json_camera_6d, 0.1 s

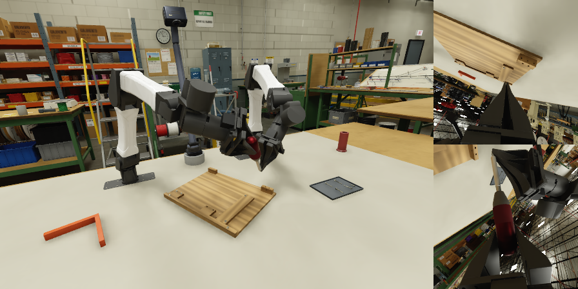R 96 6 540, 96 23 19, 12 -87 48, 35. L 156 82 684, -50 85 -16, 78 36 -51, 1. Camera 1161, -5 -94 -33
{"right": {"position": [0.096, 0.006, 0.540], "rotation": [-0.272, 0.437, 0.857, 0.116, -0.870, 0.480], "gripper": 0.035}, "left": {"position": [0.156, 0.082, 0.684], "rotation": [0.380, 0.379, 0.844, 0.779, 0.362, -0.513], "gripper": 0.001}}

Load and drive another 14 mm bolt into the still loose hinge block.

{"right": {"position": [0.096, 0.006, 0.540], "rotation": [-0.272, 0.438, 0.857, 0.113, -0.870, 0.480], "gripper": 0.025}, "left": {"position": [0.157, 0.083, 0.685], "rotation": [0.385, 0.379, 0.842, 0.777, 0.359, -0.517], "gripper": 0.001}}
